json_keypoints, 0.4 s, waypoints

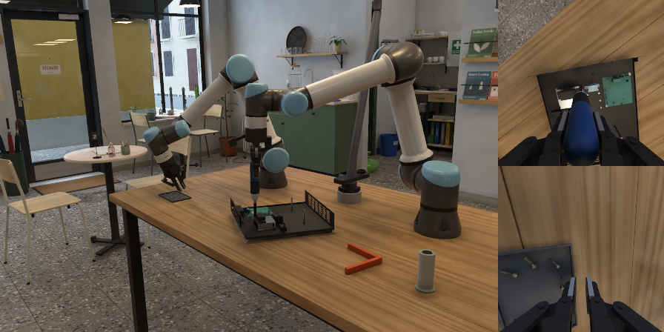R 465 -604 44, -42 5 -91, -90 10 42, 13. L 486 -27 216, 3 -2 -100, -61 -80 0, 32. Camera 1423 1109 567, -61 -76 -22, -78 63 -3
{"right": {"points": [515.6, -609.9, 152.4, 480.2, -605.7, 36.6, 450.5, -602.5, 50.5]}, "left": {"points": [481.7, -24.4, 335.5, 469.8, -48.2, 215.6, 501.6, -6.6, 215.6]}}

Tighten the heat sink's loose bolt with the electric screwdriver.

{"right": {"points": [518.3, -610.1, 142.9, 483.1, -605.8, 27.1, 453.0, -602.6, 41.2]}, "left": {"points": [480.5, -20.5, 376.2, 478.5, -31.5, 256.3, 490.7, -15.6, 256.3]}}
